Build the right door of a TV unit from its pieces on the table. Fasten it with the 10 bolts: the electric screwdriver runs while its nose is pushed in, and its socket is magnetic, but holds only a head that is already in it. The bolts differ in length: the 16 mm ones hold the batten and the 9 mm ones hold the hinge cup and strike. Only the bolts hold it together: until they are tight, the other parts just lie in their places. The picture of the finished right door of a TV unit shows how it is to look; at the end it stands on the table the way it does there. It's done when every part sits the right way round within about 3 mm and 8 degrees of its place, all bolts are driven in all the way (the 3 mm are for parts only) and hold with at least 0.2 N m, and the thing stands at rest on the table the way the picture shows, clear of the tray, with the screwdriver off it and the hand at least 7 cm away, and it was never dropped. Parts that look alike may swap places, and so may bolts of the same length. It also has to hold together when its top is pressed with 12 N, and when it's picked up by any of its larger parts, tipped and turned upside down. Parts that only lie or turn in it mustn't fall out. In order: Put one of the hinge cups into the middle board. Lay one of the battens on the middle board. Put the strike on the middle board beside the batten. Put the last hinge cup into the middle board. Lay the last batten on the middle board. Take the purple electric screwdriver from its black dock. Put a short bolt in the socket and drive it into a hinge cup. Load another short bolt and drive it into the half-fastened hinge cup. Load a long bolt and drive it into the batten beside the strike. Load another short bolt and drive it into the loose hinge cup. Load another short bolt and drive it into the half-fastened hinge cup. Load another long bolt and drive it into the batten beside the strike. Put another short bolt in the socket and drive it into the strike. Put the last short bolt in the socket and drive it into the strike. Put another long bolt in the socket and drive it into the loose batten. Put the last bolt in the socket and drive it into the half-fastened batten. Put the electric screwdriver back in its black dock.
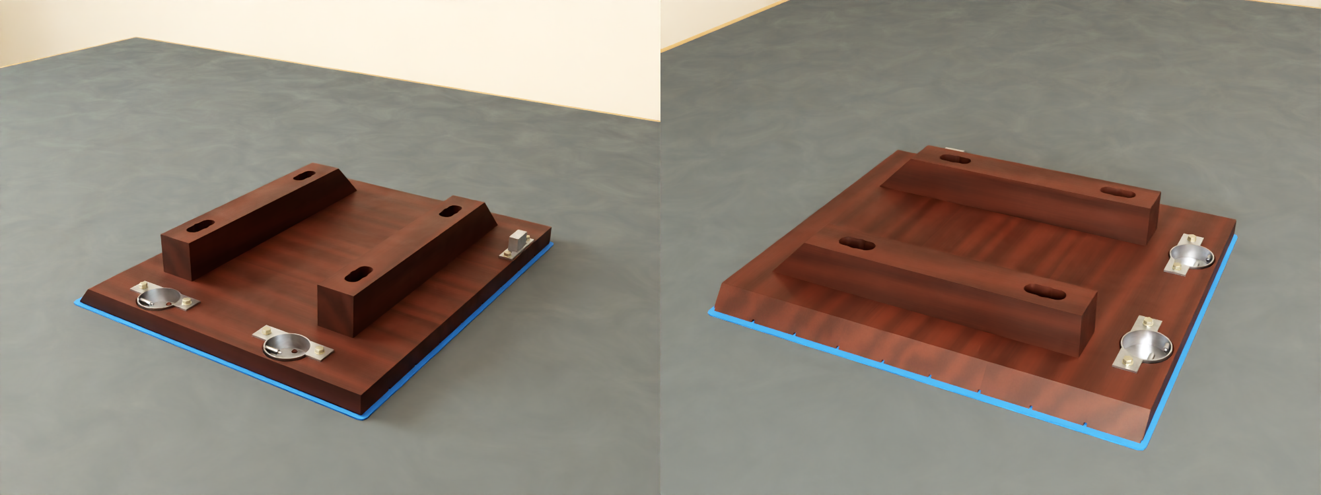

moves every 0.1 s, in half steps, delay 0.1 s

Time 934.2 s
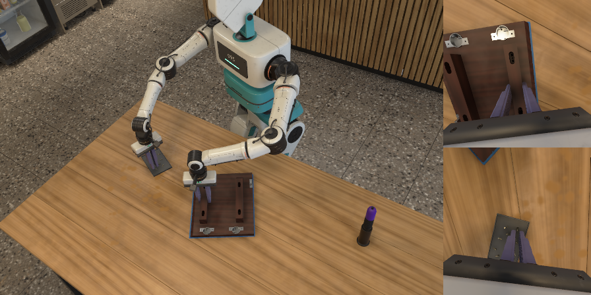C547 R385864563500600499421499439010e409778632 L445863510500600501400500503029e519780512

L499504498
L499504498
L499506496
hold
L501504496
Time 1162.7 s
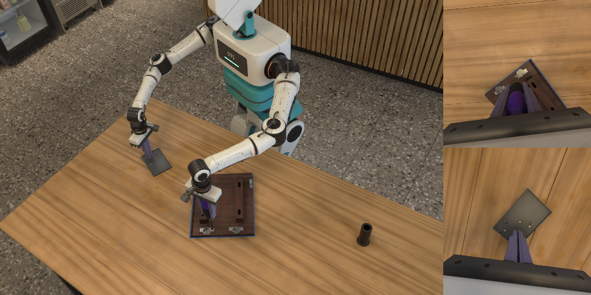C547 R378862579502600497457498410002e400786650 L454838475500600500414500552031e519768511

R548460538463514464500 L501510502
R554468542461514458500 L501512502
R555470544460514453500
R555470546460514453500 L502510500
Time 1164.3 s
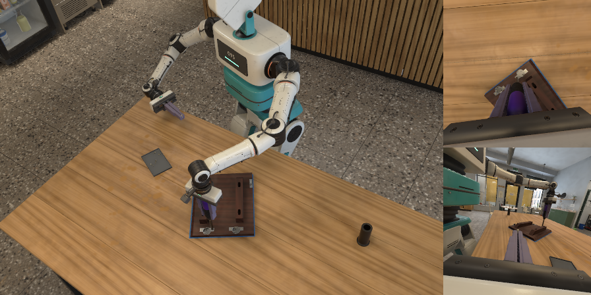C547 R420835610566506425425500434002e413806720 L454839475500600500414500551031e518768511

L500510502
hold
hold
L500510500
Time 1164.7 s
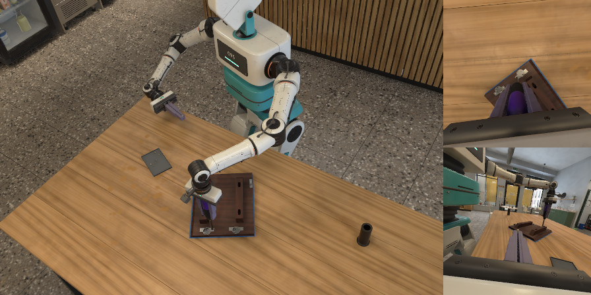C547 R420835610566506425425500434002e413806720 L454839475500600500414500551031e518768511

hold
L502510500
L502512500
hold
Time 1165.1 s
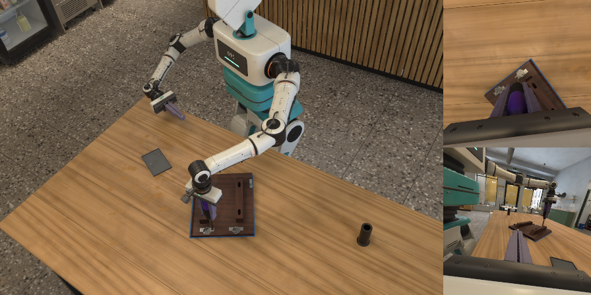C547 R420835610566506425425500434002e413806720 L454839475500600500414500551031e519768511

hold
L500512502
hold
hold
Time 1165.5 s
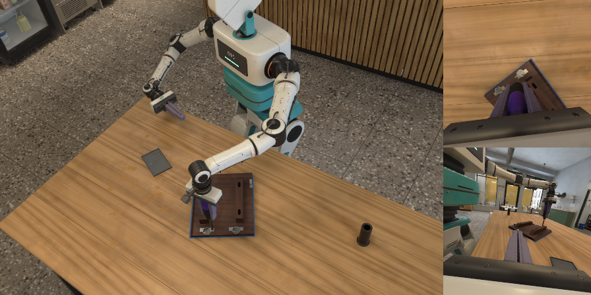C547 R420835610566506425425500434002e413806720 L454839475500600500414500551031e519769511

hold
hold
hold
hold
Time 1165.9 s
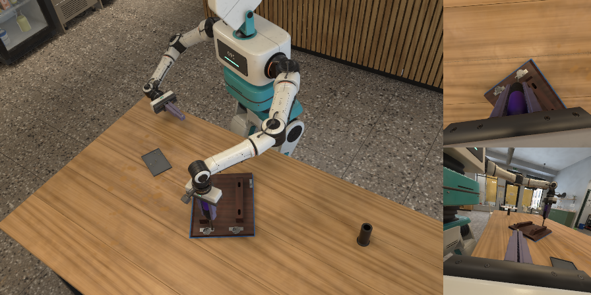C547 R420835610566506425425500434002e413806720 L454839475500600500414500551031e519769511

hold
hold
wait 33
L500508500
L500496500
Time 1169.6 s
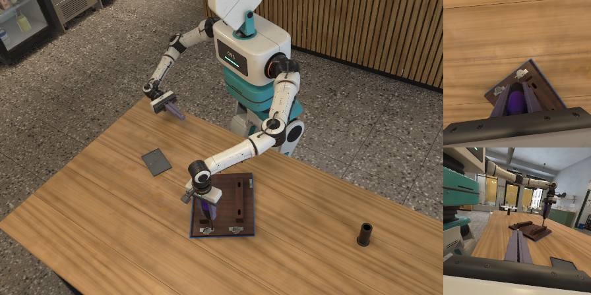C547 R420835610566506425425500434002e413806720 L454839475500600500414500551031e519769511

L500478500
L502454500
L502428507
L493436537
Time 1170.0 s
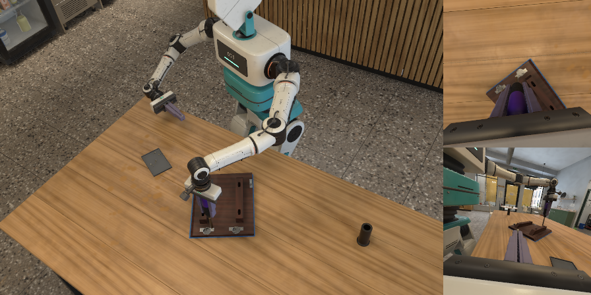C547 R420835610566506425425500434002e413806720 L454830476500600500414500551031e520765511

L481456570
L474470588
R500500500 L475474597
L472476600
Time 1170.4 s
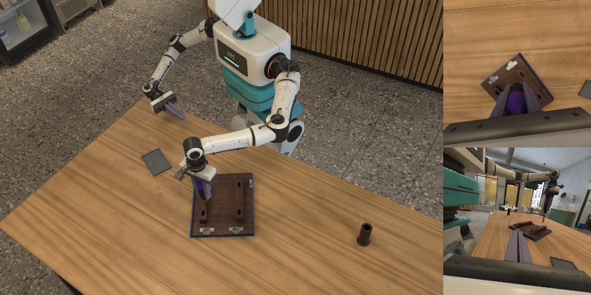C547 R420835610566506425425500434002e413806720 L449823494500600500414500551031e521762510

L469476602
L472478600
L476478597e475486508
L481478596
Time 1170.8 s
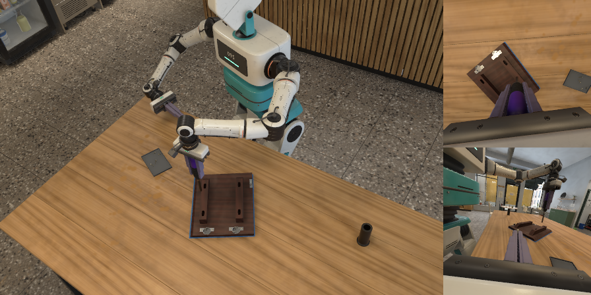C547 R420835610566506425425500434002e413806720 L443818516500600500414500551031e517760512

L483476597
L478480598
L474482599
L474482601
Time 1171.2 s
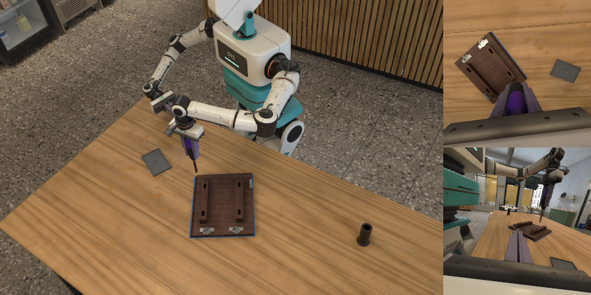C547 R420835610566506425425500434002e413806720 L437814537500600500414500551031e508758515

L476480601
L476478601
L475476597e445478538
L475478595
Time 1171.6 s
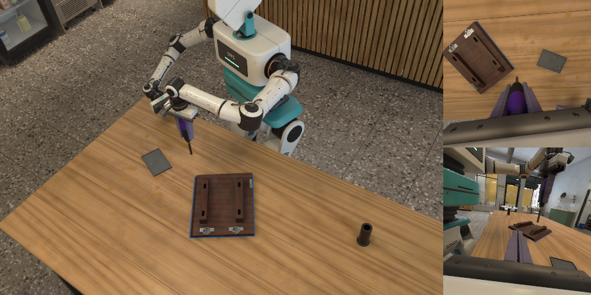C547 R420835610566506425425500434002e413806720 L432810557500600500414500551031e499756520

L476480597
L476480597
L476482597
L476482597
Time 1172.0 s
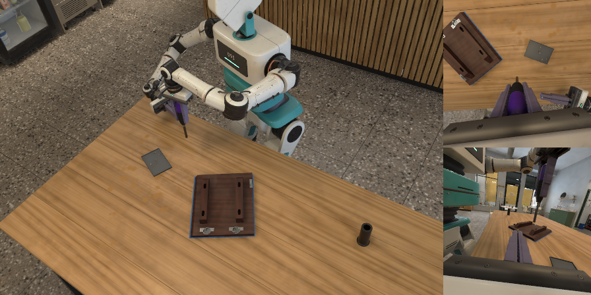C547 R420835610566506425425500434002e413807720 L427806578500600500414500551031e486751530

L478482598
L478484598
L477488593
L482498576
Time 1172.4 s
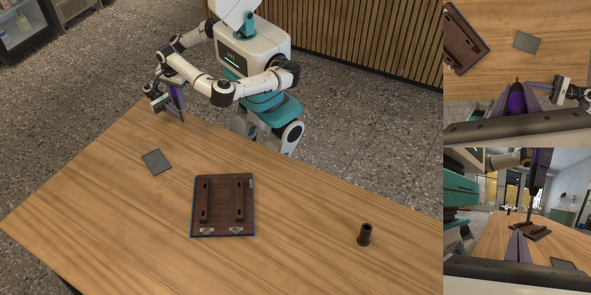C547 R420835610566506425425500434002e413807720 L421803600500600500414500551031e475748545

L487506552
L494506525
L498502508
hold
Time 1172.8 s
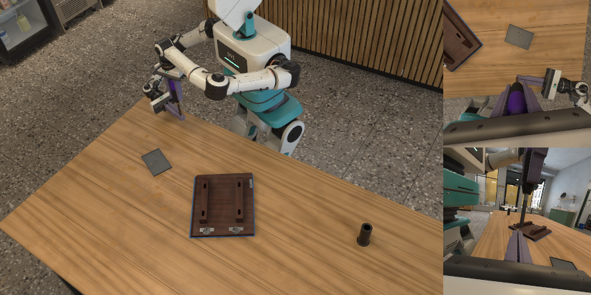C547 R420835610566506425425500434002e413807720 L419804609500600500414500551031e470748555

hold
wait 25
L503500503
L507502506
L507504504
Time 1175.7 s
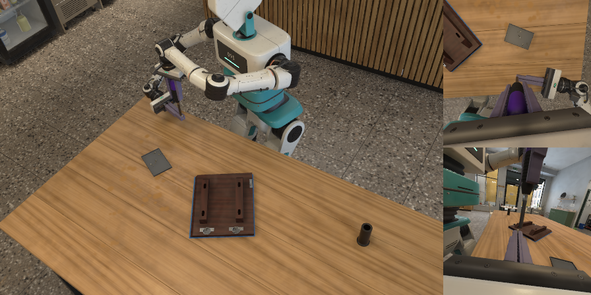C547 R420835610566506425425500434002e413807720 L419804610500600500414500551031e470748554

L505506503
L502508500
L500508500
R500498500 L500506500
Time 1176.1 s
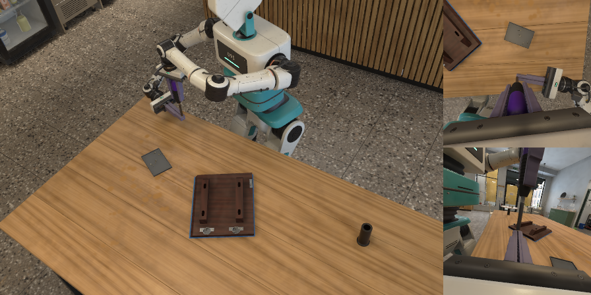C547 R420835610566507425425500434002e413807720 L420805610500600501414499551031e470749554

L500508500
L500512500
L500514498
L501512496
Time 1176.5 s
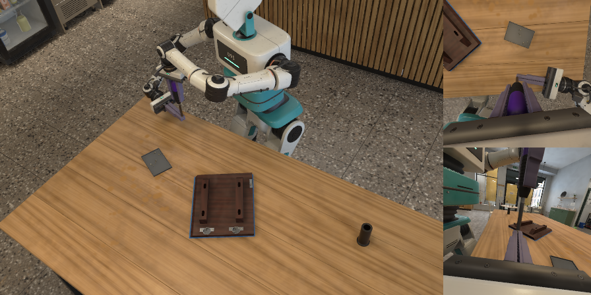C547 R420836610566508425425500434002e413807720 L420807610500600501414500551031e470749554

hold
hold
hold
L500506500
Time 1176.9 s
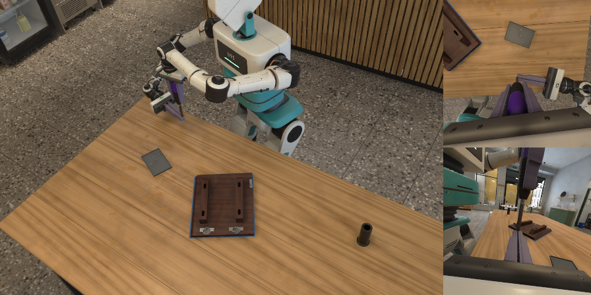C547 R420835610566507425425500434002e413806720 L420807610500600501414500551031e470750553

hold
L500504500
L500498500
L500496500
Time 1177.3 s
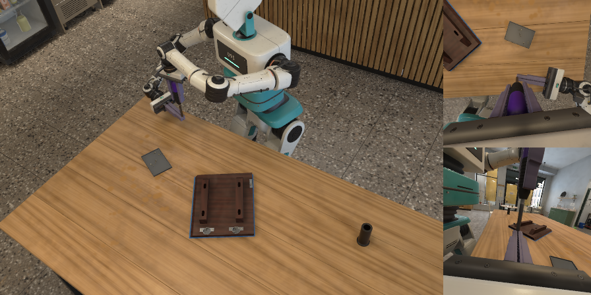C547 R420835610566507425425500434002e413806720 L420807610500600501414500551031e470750554

hold
hold
hold
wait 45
R500498500499500498515
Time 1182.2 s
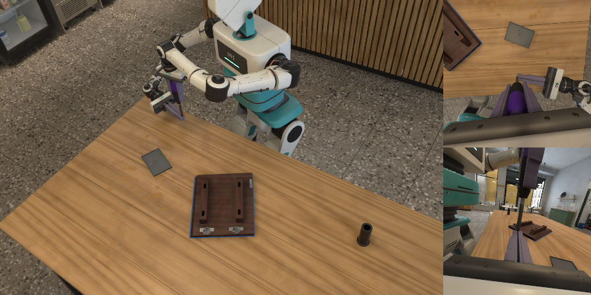C547 R420835610566507425425500434002e413807720 L420806610500600501414500551031e470749554

hold
R500498500500500500500
hold
hold
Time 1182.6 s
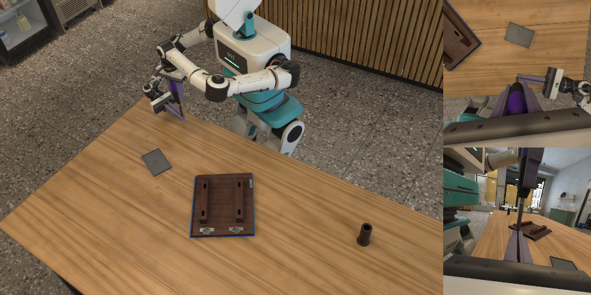C547 R420834610566506425425500434017e413807720 L420807610500600501414500551031e470750554

hold
R497502505 L500492500
R483502519 L500472500
R469504527504500501500 L504460493
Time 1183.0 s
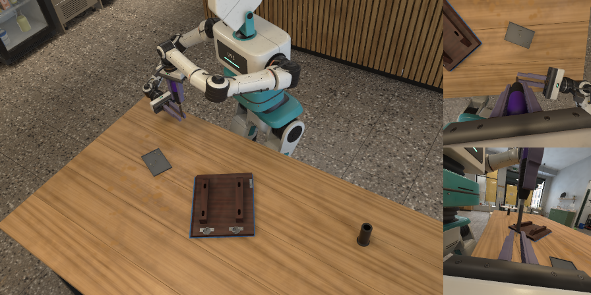C547 R419835610566506425425500434017e413807720 L420806610500600500414500551031e470749554

R456512520524502504500 L516470467
R452520505544504506500 L528488437
R455526483556508507500 L537500416
R462530470559512510500 L542506411
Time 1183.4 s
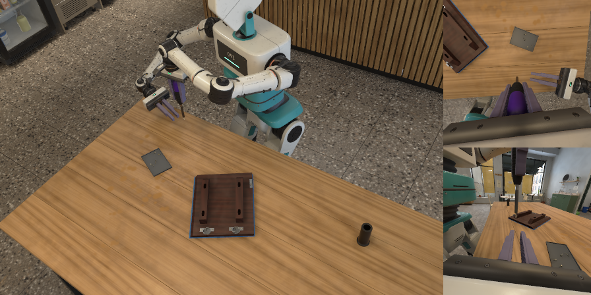C547 R409838613564525427423512437017e410801721 L425801600499600500414499551031e474747547

R465530467559514512500e461462466 L544508410
R467530467559516512500 L543510408
R464530469558520514500 L544510410
R466530469556524516500 L546510412
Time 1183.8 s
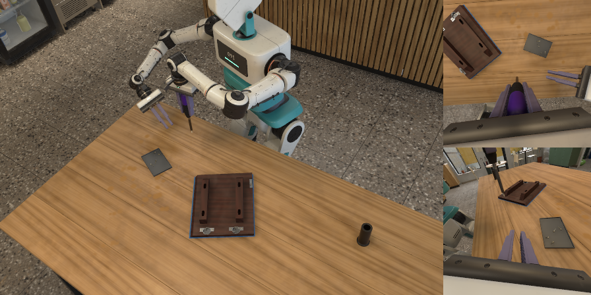C547 R402844605553561441416529455017e402794713 L434803580499600501414499551031e487750530

R464526469553526517500 L546510412
R460522468553528519496 L544512412e571510451
R458520469553530521500 L544512412
R460518472550532524500 L546512412
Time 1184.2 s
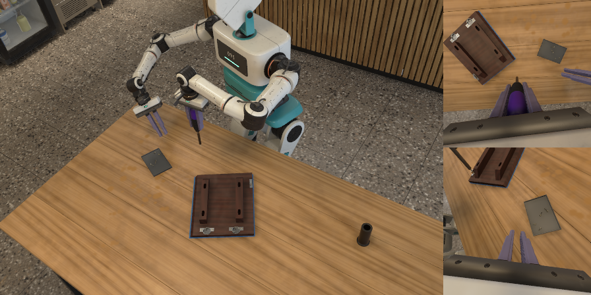C547 R394850598533587463406529485017e395788697 L445806561499600501414499551031e503754518

R459518474547534528506 L548510411
R459520474542532529500 L547508408
R465532475535528527500 L546510410
R474544481527524523500 L544512410
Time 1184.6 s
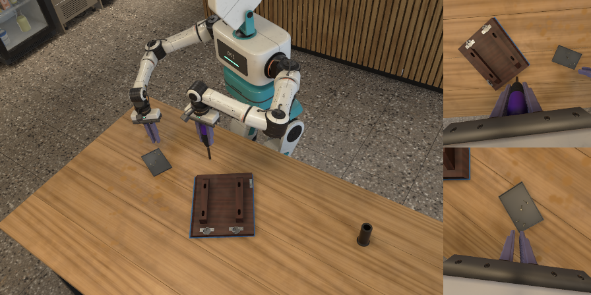C547 R384856591505600493402506519013e393783670 L457809538500600501414499551031e525758510

R486546490516514512500 L542510411
R496538499 L542508413
R500522502500500502500 L544510412
L546512410
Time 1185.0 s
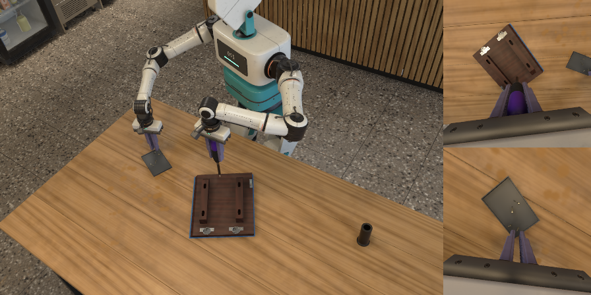C547 R382863590500600500403500525013e395785663 L465812521500600501414499552031e536760508

L546512410
L546512412
L544512414
L540514419
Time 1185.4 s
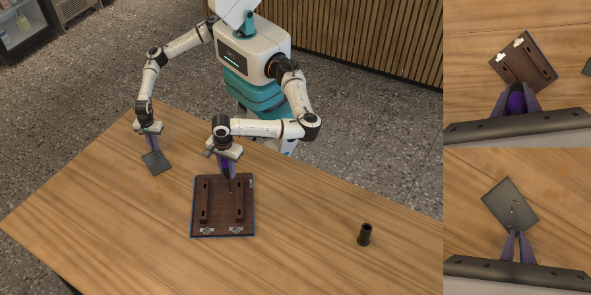C547 R382864590499600500403499525013e395785663 L477815499500600501414499552031e549763509

L530526437
L518538461
L506542483
L499538496
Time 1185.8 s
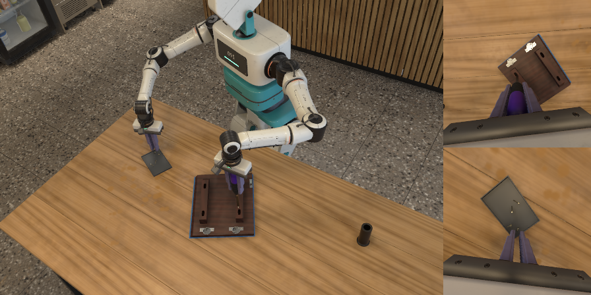C547 R382864589499600500403499525013e395785663 L482823489500600501414500552031e553765509

L498520500
L500504502
hold
hold
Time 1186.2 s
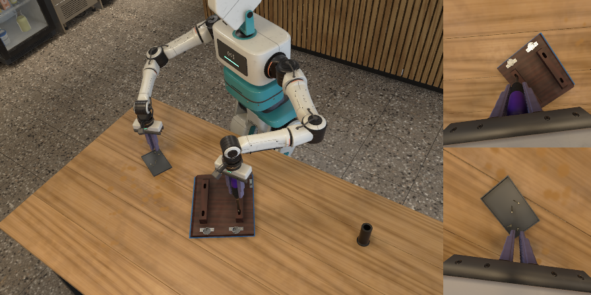C547 R382864589499600500403499525013e395785663 L482826490500600500414500552031e553766509

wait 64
R499500496 L500500500
R495504486500498500500 L500506498
R493506480 L500512498e502496500
R494508476500498500500 L500516498
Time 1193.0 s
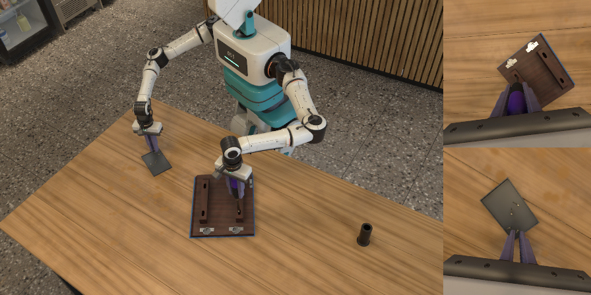C547 R382864588499600500403499524013e395785662 L482827489500600500414500551031e553766509

R495512480500498500500 L500516498
R498518491500498500500 L502512500
R500516498 L500506500
R500510500 L500506500
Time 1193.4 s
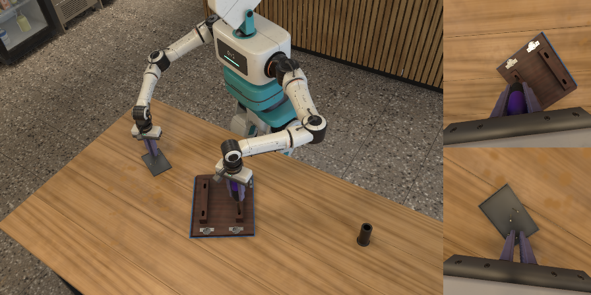C547 R381867584500600500403500523013e398786657 L482831489500600501414500551031e553766509

L500506500
L502504500
L502502500
L500502500
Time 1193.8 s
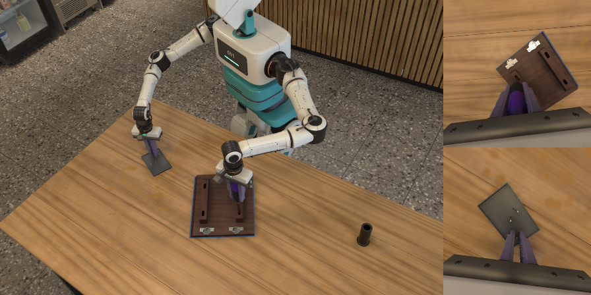C547 R381868584499600500403499523013e398786656 L482832489500600500414500551031e553766510

L498504500
hold
L498502500
hold
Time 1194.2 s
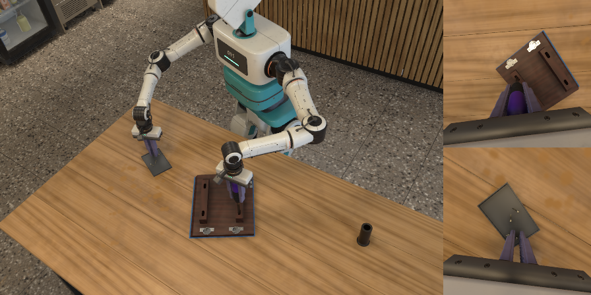C547 R381868584499600500403499523013e398786656 L482833489500600500414500551031e553767510

L498500500
R500502500500500500495
hold
R500502500500500500495
L500498500
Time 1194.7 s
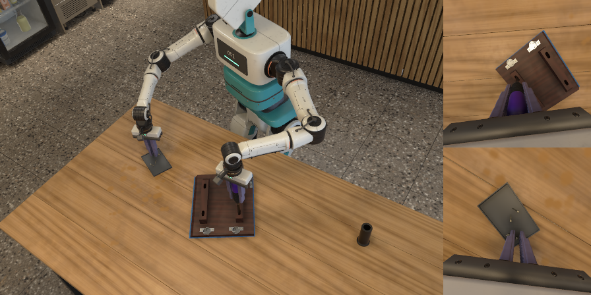C547 R381868584499600500403499523013e398786656 L482834489500600501414500551031e553767509

R500502502500500500497
hold
hold
hold
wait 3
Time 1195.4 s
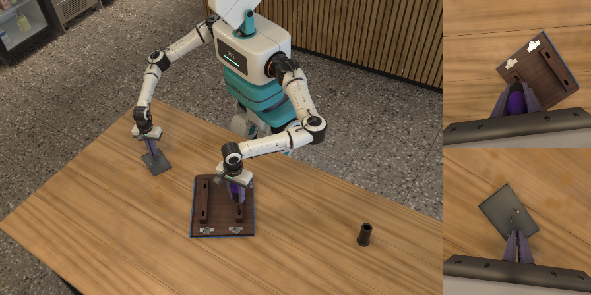C547 R381868584499600500403499523006e398786657 L482834489500600501414500551031e553767510

hold
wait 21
R496502493 L500500500
R488498481 L500504498
R483498469 L500506498
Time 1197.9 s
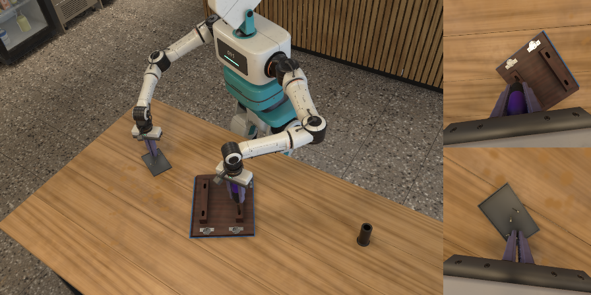C547 R380868583499600500403499523006e399786654 L482834489500600500414500552031e553767510

R481500467 L500506500
R487500476 L500506500
R494500490 L502506500
R497500497498500501515
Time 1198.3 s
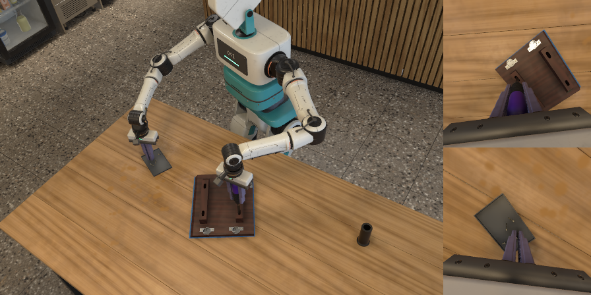C547 R377868578500600500403500523006e402786647 L482835489500600501414500551031e553767510

R498500500500500500506 L500506498
R500500500500500500500 L500506498
hold
hold
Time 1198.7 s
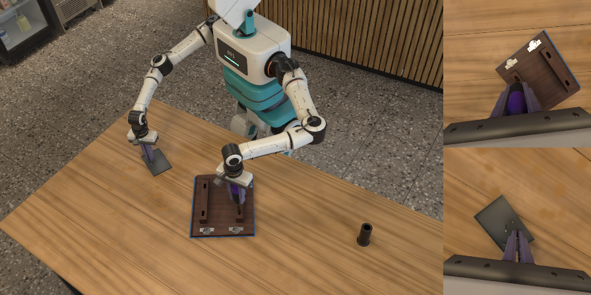C547 R377868578499600500403499523006e402786648 L482835489500600501414500551031e553767510

hold
R500496500500502500500 L502508500
R501484502500504500500 L502510500
R504480509500510500500 L500512500
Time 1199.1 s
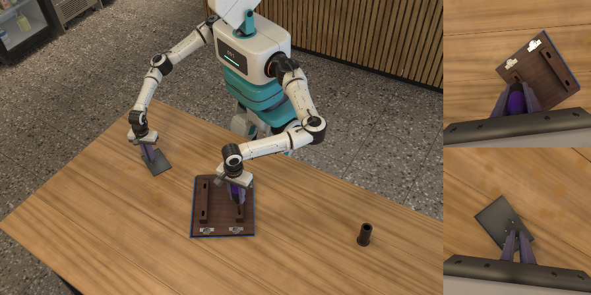C547 R377867578499600499403499523012e401785648 L482835489500600501414500551031e553767510

R506490516500520500500
R508500518500524500500
R510506519500522498500
R508510516500516498500 L500510500
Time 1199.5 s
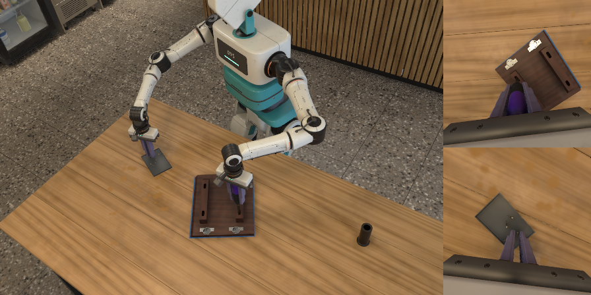C547 R378865581499600499406499535012e399785653 L482836489500600501414500551031e553767510

R504514509500508500500
R503514503 L500510500
hold
hold
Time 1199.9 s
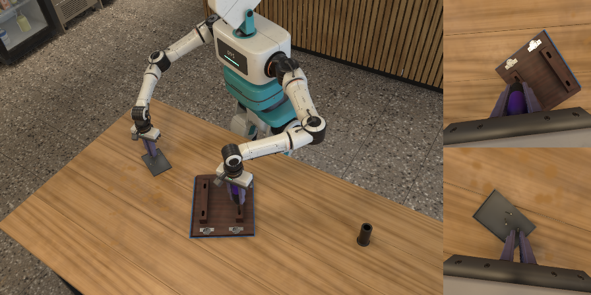C547 R380867583499600499409499542012e398786656 L482836489500600501414500551031e553768510

R498500500500500500495
hold
hold
hold
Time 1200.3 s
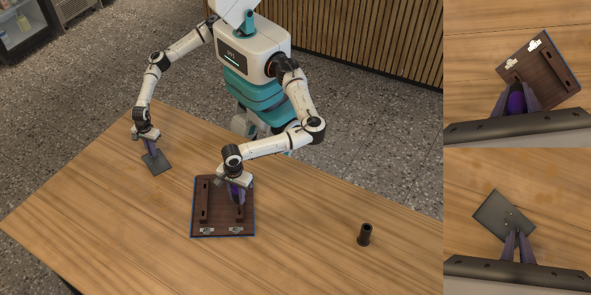C547 R379867583499600499409499542006e398786656 L482836489500600501414500551031e553768510

hold
R499500496
hold
R498500493
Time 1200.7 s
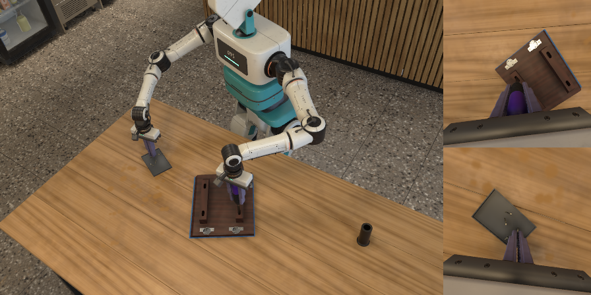C547 R379867583499600499409499543004e398786655 L482836489500600501414500551031e553768510

R496502493 L500508502
hold
R499504498 L500508500
hold
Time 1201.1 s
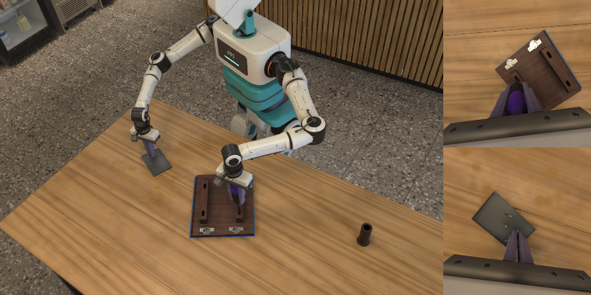C547 R379867582499600499409499542004e399786654 L482836489500600500414500551031e553768510

L500510500
hold
hold
hold
